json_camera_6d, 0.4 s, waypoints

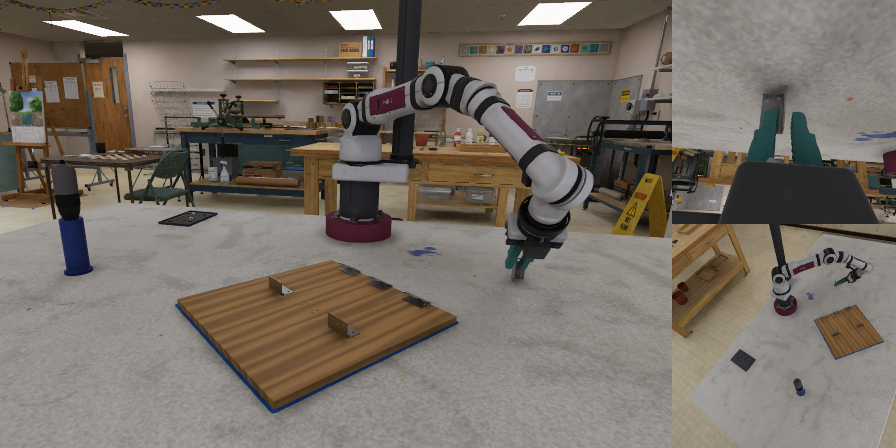R 330 71 746, 13 51 85, -98 -7 20, 12. Camera 295, 2 -97 -26
{"arm": {"position": [0.330, 0.071, 0.746], "rotation": [-0.159, 0.856, -0.491, -0.978, -0.069, 0.195], "gripper": 0.012}}

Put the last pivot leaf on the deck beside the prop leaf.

{"arm": {"position": [0.331, 0.082, 0.753], "rotation": [-0.159, 0.857, -0.490, -0.978, -0.070, 0.196], "gripper": 0.009}}
